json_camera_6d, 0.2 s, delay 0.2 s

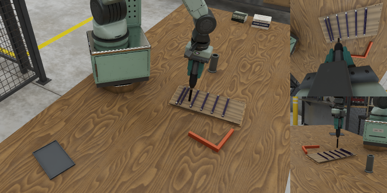R 199 -95 1076, -3 75 66, 91 29 -29, 30. Camera 809, 1 -76 -65
{"arm": {"position": [0.199, -0.095, 1.076], "rotation": [0.413, -0.596, 0.689, 0.910, 0.292, -0.293], "gripper": 0.030}}

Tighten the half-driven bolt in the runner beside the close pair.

{"arm": {"position": [0.192, -0.094, 1.071], "rotation": [0.412, -0.602, 0.684, 0.911, 0.274, -0.308], "gripper": 0.000}}
